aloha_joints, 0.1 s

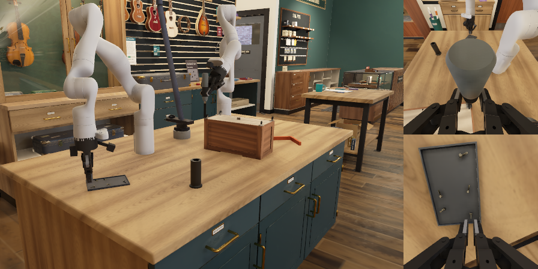R joints -82 43 -25 102 26 41 101, 251 -746 48, 0 1 -100, 85 -53 0, 9. L joints 63 3 21 130 -79 36 -69, 247 -83 294, 0 -77 -64, -100 0 0, 30. Camera 1226 -1304 464, -62 75 -24, 77 64 1
[1.103, 0.056, 0.369, 2.265, -1.379, 0.631, -1.208, 0.35, -1.430, 0.754, -0.435, 1.786, 0.453, 0.710, 1.757, 0.10]

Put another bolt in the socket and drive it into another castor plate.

[1.103, 0.062, 0.369, 2.268, -1.387, 0.629, -1.198, 0.00, -1.430, 0.754, -0.435, 1.786, 0.453, 0.710, 1.757, 0.11]
